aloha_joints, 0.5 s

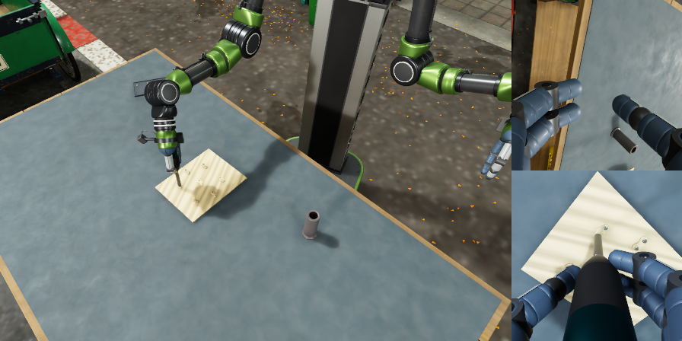R joints 12 24 72 28 -67 134, 664 -296 129, 1 0 -100, -87 -50 -1, 22, tips 0 -20 145, 12 18 146, -12 19 147. L joints 68 1 112 70 -86 114, 400 542 257, 54 -8 -84, 82 -15 55, 26, tips 0 22 146, 12 -21 147, -12 -21 147. Torso joints 699. Base. Camera 1194 251 992, -56 -28 -78, -44 90 0
[1.193, 0.023, 1.949, 1.223, -1.500, 1.995, 0.20, 0.000, 0.022, 0.146, 0.012, -0.021, 0.147, -0.012, -0.021, 0.147, 0.212, 0.421, 1.255, 0.493, -1.161, 2.331, 0.17, 0.000, -0.020, 0.145, 0.012, 0.018, 0.146, -0.012, 0.019, 0.147, 0.699, 0.000, 0.000, 0.000]

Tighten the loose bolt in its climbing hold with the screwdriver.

[1.191, 0.024, 1.950, 1.222, -1.499, 1.997, 0.21, 0.000, 0.022, 0.146, 0.012, -0.020, 0.147, -0.012, -0.021, 0.147, 0.212, 0.421, 1.234, 0.496, -1.144, 2.319, 0.06, 0.000, 0.003, 0.135, 0.012, 0.000, 0.139, -0.012, 0.000, 0.139, 0.698, 0.000, 0.000, 0.000]
